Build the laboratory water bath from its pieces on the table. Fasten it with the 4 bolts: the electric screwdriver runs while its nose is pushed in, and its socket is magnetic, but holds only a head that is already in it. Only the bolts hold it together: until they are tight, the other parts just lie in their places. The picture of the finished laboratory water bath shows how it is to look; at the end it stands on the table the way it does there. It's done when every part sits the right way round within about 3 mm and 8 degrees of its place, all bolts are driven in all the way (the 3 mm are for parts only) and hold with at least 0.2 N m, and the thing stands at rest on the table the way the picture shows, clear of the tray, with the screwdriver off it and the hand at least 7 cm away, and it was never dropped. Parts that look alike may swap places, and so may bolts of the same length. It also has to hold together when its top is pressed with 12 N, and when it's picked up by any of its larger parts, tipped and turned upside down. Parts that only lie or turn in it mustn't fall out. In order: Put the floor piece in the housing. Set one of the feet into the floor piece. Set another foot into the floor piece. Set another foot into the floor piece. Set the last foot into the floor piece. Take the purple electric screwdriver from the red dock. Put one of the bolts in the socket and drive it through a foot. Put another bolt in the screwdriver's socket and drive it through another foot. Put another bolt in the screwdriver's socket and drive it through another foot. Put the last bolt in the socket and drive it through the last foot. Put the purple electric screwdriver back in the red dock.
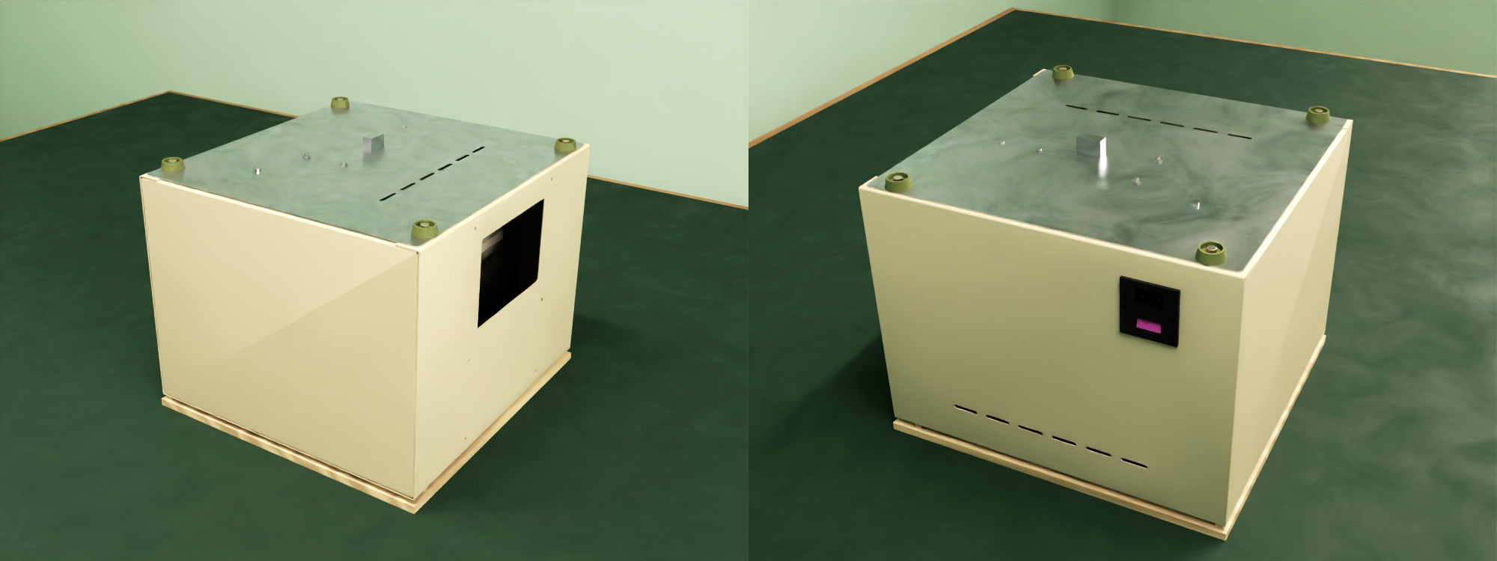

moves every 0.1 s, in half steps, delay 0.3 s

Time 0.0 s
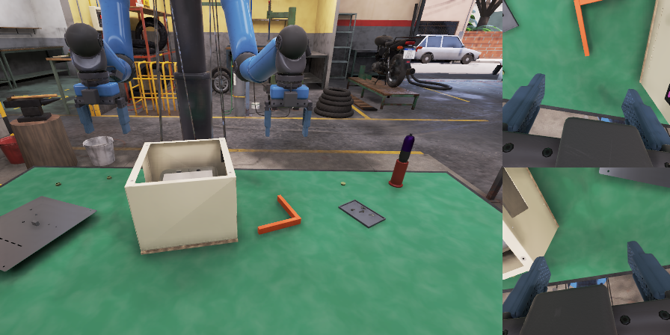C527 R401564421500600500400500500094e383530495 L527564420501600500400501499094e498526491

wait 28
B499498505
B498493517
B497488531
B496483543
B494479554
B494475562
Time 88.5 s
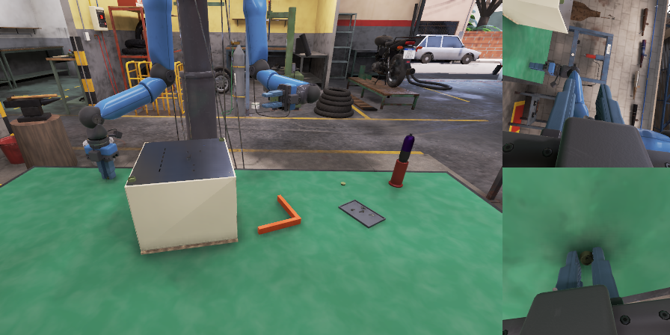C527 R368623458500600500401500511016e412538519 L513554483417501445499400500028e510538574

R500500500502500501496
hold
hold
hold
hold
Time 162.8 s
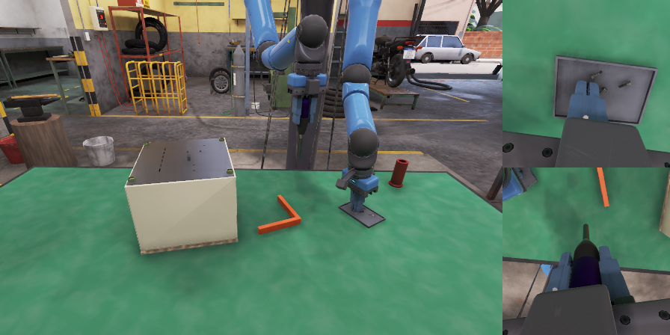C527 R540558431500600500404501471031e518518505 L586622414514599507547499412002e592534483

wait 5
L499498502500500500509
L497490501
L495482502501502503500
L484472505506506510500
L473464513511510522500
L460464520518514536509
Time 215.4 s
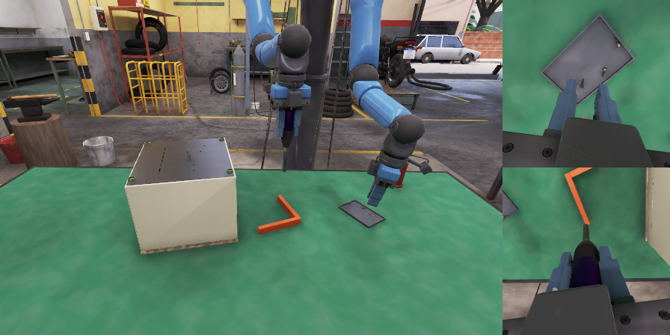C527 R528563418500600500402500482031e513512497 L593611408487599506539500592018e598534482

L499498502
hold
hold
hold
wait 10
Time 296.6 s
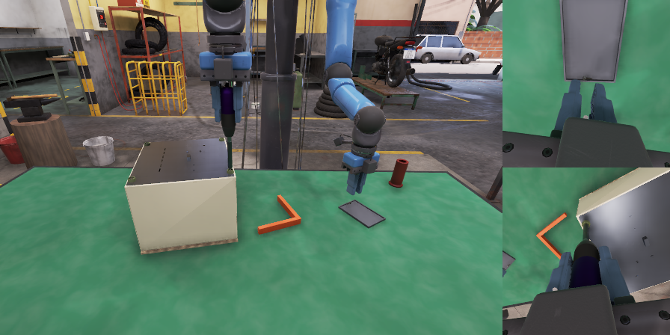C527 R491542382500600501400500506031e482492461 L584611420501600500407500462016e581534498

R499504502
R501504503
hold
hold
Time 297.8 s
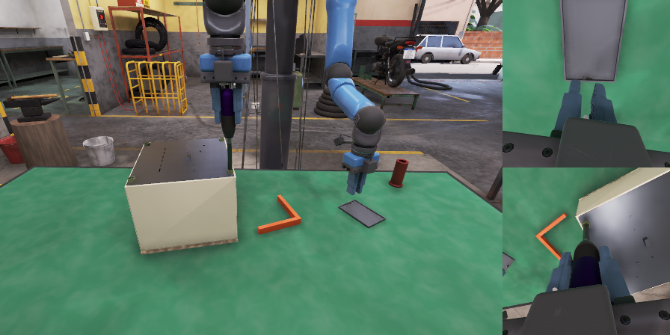C527 R491543383500600500400500506031e482493462 L584611420501600500407500462016e581534498

hold
hold
R499516502
hold
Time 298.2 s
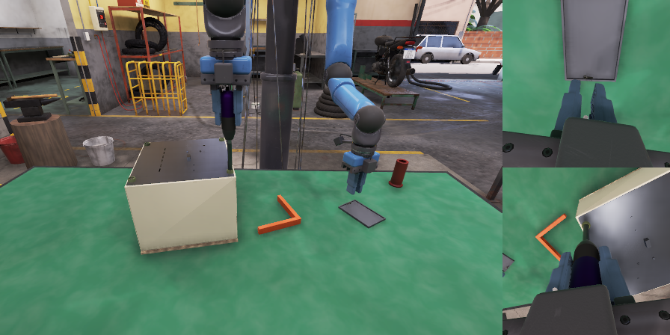C527 R491544383500600500400500506031e482493462 L584610421501600499407500462016e581534498

hold
hold
hold
hold
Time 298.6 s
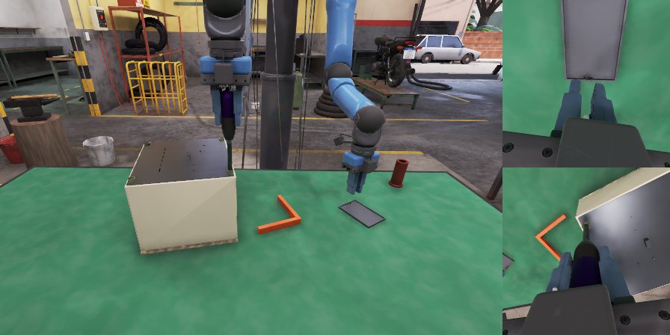C527 R491544383500600500400500506031e482493462 L584610421501600499407500462016e581534498

hold
R499516502
hold
hold
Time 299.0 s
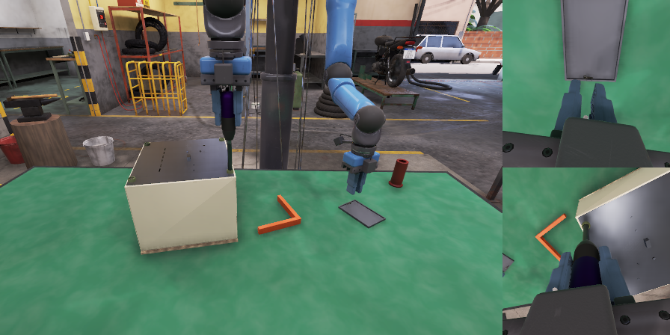C527 R491544383500600500400500506031e482493462 L584610421501600499407500462016e581534498

hold
hold
hold
hold
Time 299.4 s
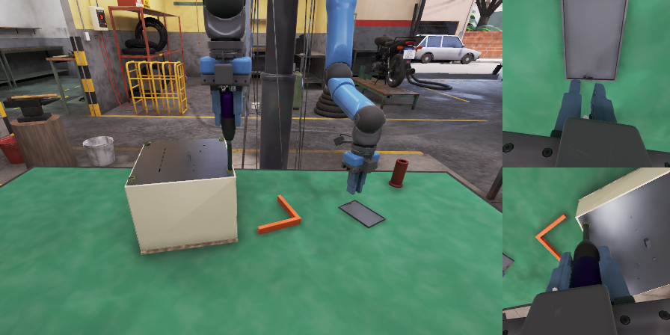C527 R491544383500600500400500506031e482493462 L584610421501600499407500462016e581534498

hold
hold
hold
hold
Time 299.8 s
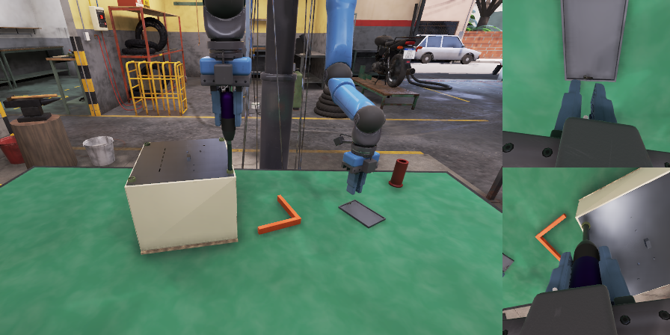C527 R491545383500600500400500506031e482493462 L584610421501600499407500462016e581534498

hold
R499516502
hold
hold
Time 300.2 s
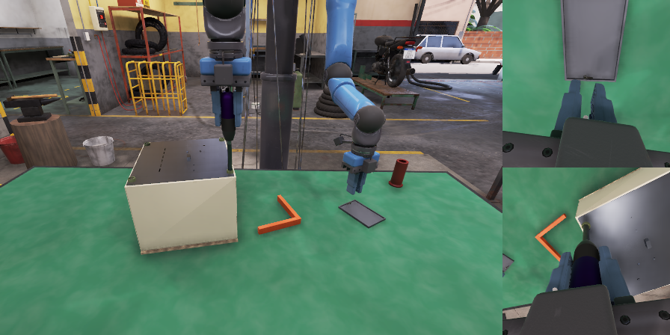C527 R491545383500600500400500506031e482493462 L584610421501600499407500462016e581534498

hold
hold
hold
hold
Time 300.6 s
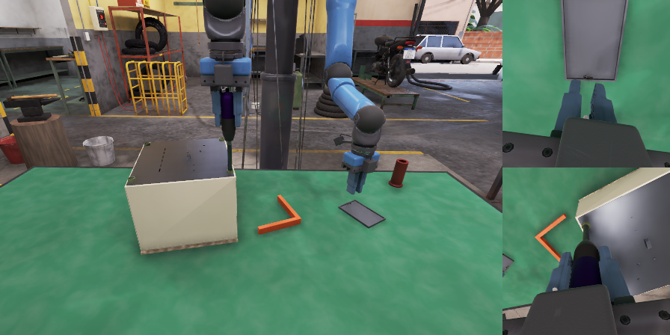C527 R491545383500600500400500506031e482493462 L584610421501600499407500462016e581534498

hold
hold
hold
hold
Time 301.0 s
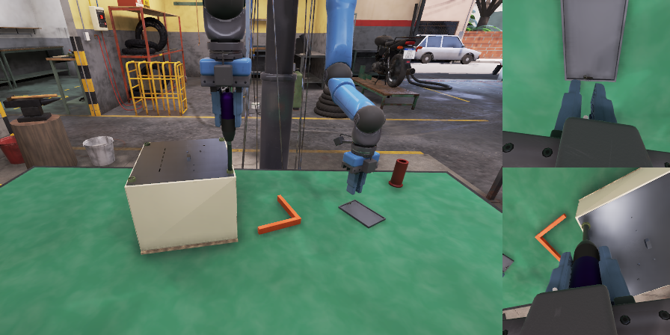C527 R491545383500600500400500506031e482493462 L584610421501600499407500462016e581534498

R501514503
hold
R499514502
R499514502
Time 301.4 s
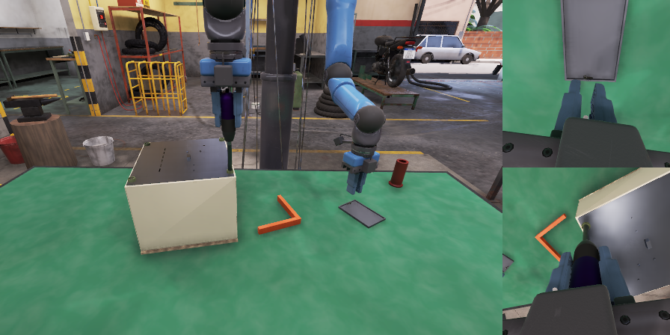C527 R491545383500600500400500506031e482493462 L584610421501600499407500462016e581534498

hold
hold
R499516502
hold
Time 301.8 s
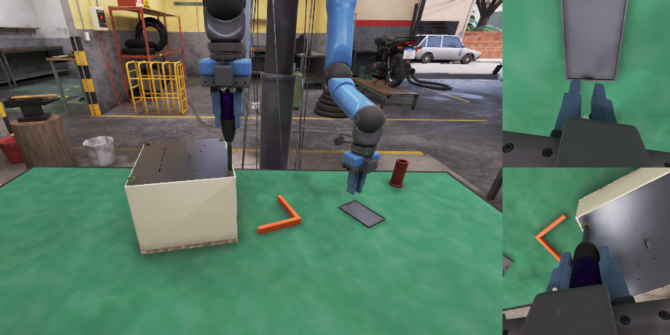C527 R491545383500600500400500506031e482493462 L584610421501600499407500462016e581534498

hold
hold
hold
hold
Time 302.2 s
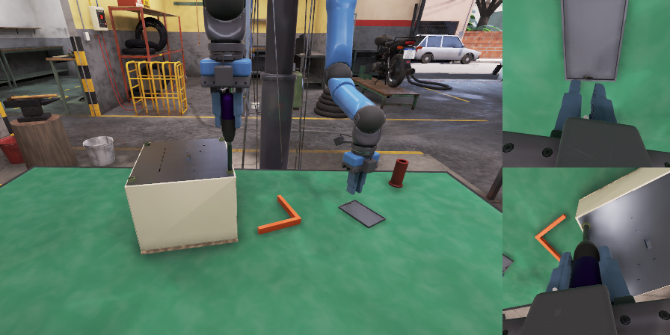C527 R491545383500600500400500506031e482493462 L584610421501600499407500462016e581534498

hold
R499516502
hold
hold
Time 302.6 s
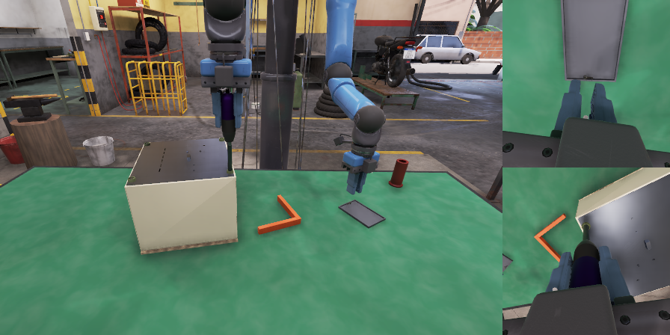C527 R491545383500600500400500505031e482493462 L584610421501600499407500462016e581534498

hold
hold
hold
hold
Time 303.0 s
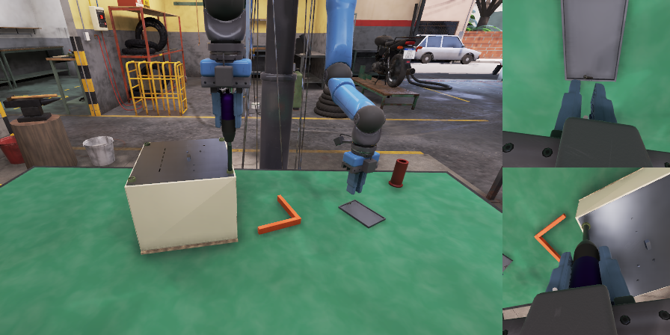C527 R491545383500600500400500505031e482493462 L584610421501600499407500462016e581534498

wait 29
R499512502
R499502502
R504492506
R515486514
R533486528503496499500
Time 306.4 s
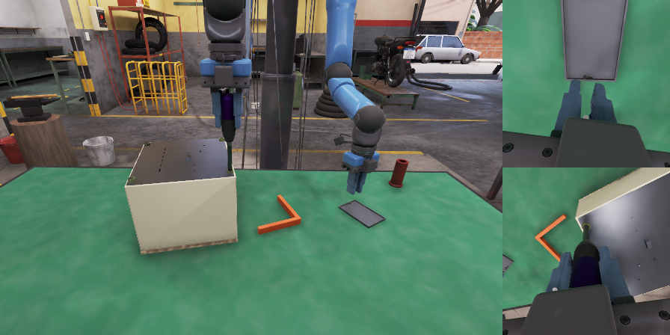C527 R491545383500600500400500506031e482493462 L584610421501600499407500462016e581534498

R554492548504490497500
R565504558501488498500 L503498504
R574518562500486500500
R576526563500482500500
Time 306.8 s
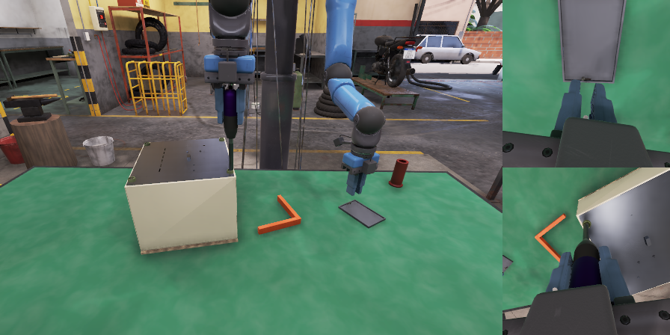C527 R494543385499600500400499505031e484497464 L584611420501600500407501462016e581534498

R574530562501478498500
R572530561501474498500
R571532563502470501500
R570532565500466500500 L501500503
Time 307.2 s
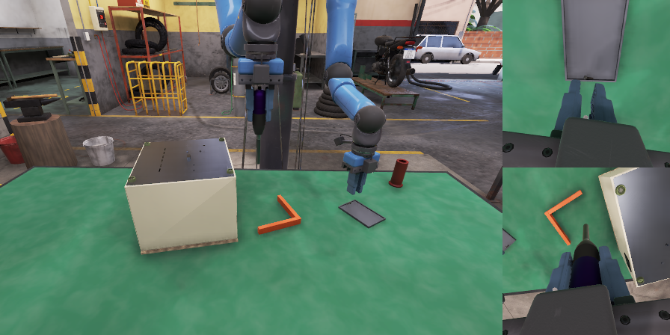C527 R509547398500600500400500493031e490507474 L584610420501600499407500462016e581534498

R572532566500462500500
R568532564500466500500
R564532560501474498500 L500500500
R552528549501480498500 L499500497
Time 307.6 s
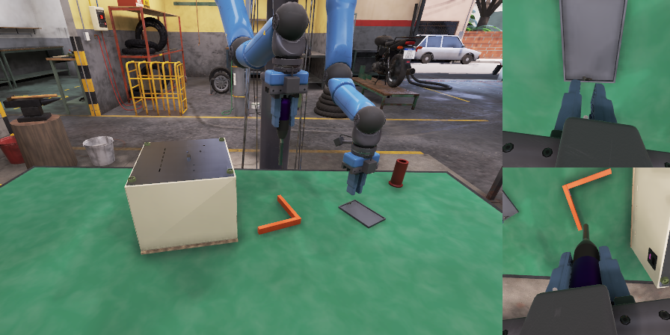C527 R525554412500600500404500471031e496516484 L584611420501600500407501462016e581534498

R535518533500488500500
R518508518500494500500
R507502508
hold
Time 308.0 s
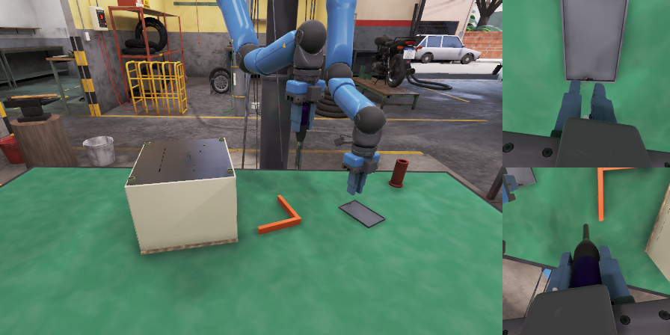C527 R539561425500600500413500451031e501520493 L584611420501600500407500462016e581534498

R500498500
hold
hold
hold
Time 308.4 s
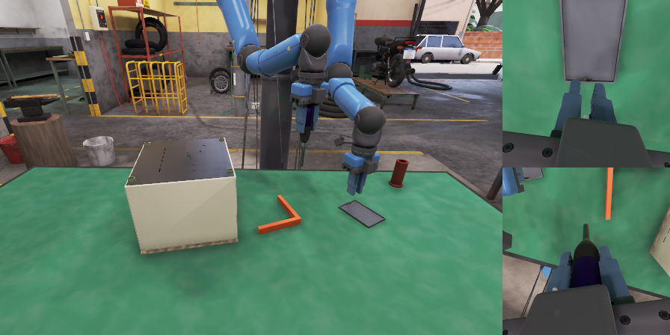C527 R542563427500600500414500449031e501521494 L584611420501600500407500462016e581534498

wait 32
L500500500500500500503
L500504500
L500510500
L501520503500500500497
L501528503
L501532503
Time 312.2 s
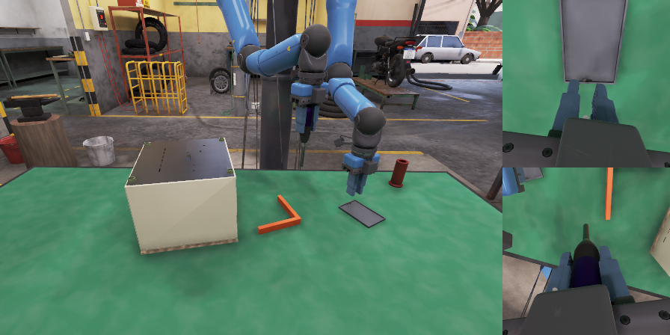C527 R542563427500600500414500449031e501521494 L584612420501600500407501462019e581534497

L499532502
L498526504
L499516502
L502510501
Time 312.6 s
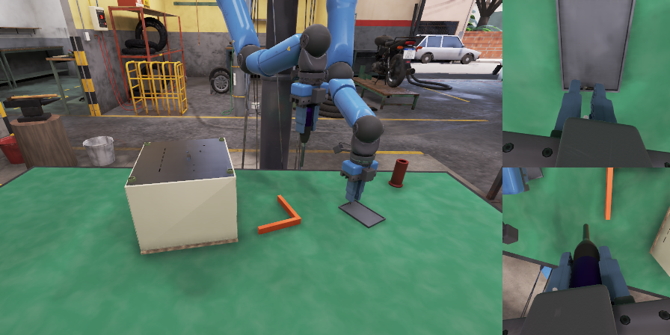C527 R542563427500600500414500449031e501521494 L584618420501600500407501462016e581534496

L500506500500500500503
hold
hold
L499500502500500500497
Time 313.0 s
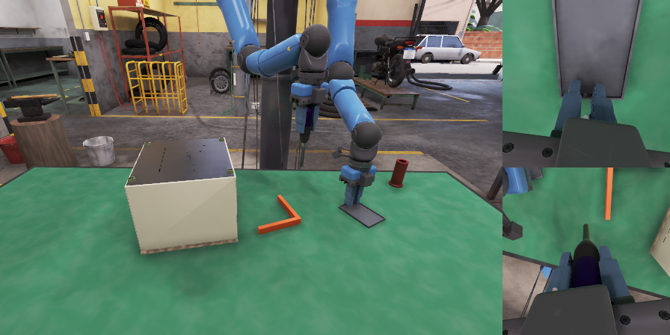C527 R542563427500600500414500449031e501521494 L584622420501600500407501462016e582533495

hold
L500500500500500500497
hold
L502500501498500499497
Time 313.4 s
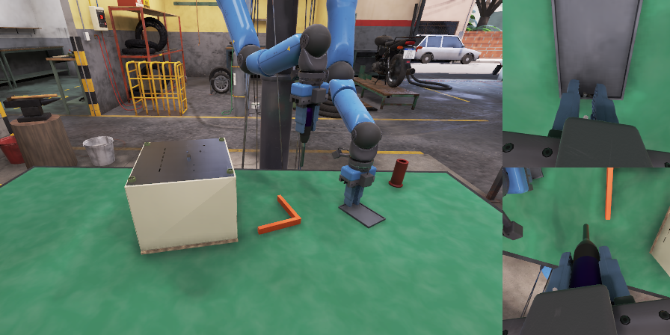C527 R542563427500600500414500449031e501521494 L584622420501600500407501462018e582533494

hold
L500500500500500500497
L500500500500500500497
hold
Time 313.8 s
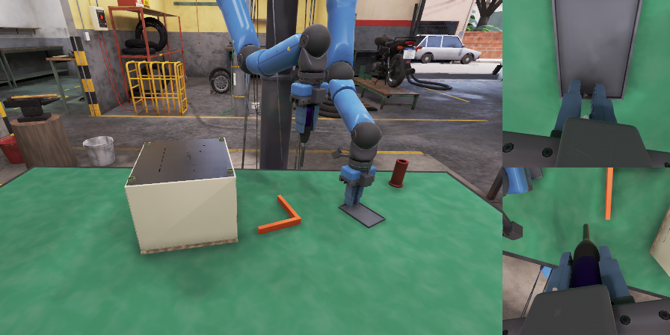C527 R542563427500600500414500449031e501521494 L584622420501600499407500462014e581533495

hold
hold
L499500502500500500497
hold
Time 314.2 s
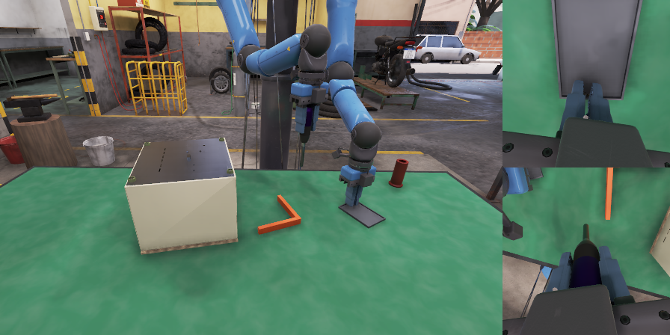C527 R542563427500600500414500449031e501521494 L584622420501600499407500462013e581533495

hold
hold
L500500500500500500497
hold
hold
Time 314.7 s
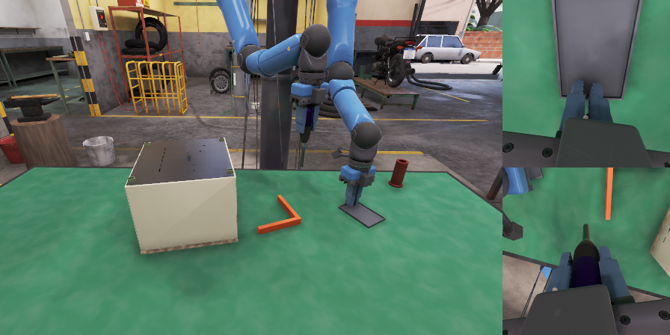C527 R542563427500600500414500449031e501521494 L584622421501600499407500462009e581533495

hold
L499502502500500500497
hold
hold
L499502502500500500507
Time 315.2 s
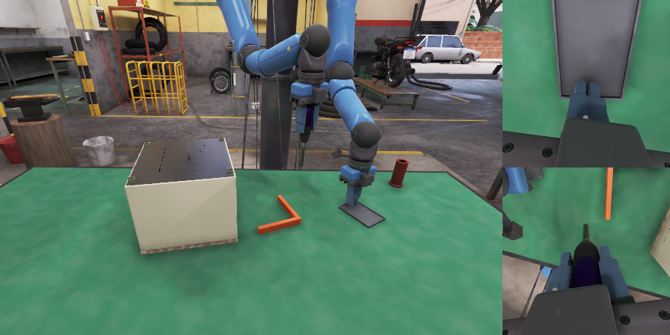C527 R542563427500600500414500449031e501521494 L584622420501600499407500462003e581533495

hold
hold
hold
hold
hold
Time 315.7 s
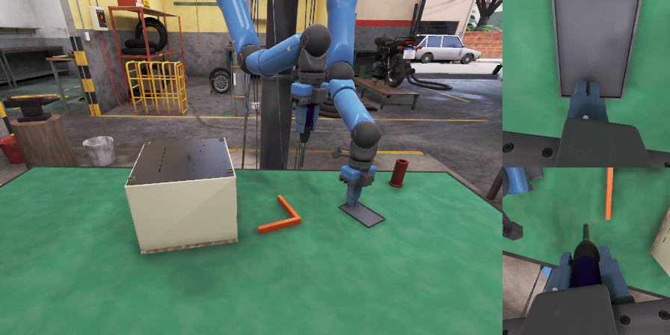C527 R542563427500600500414500449031e501521494 L584622420501600499407500462002e581533495

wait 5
L500502500
L502500501
L505496496
L510494485
L514494478
L513500480
L508502484
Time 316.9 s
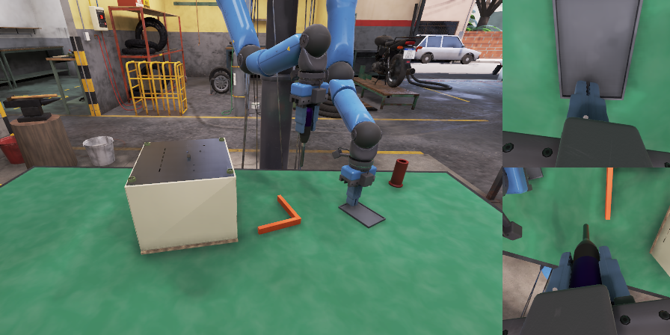C527 R542563427500600500414500449031e501521494 L585621420501600499407500462003e582533495

L504504493
L501502498
hold
L500500500500500500514
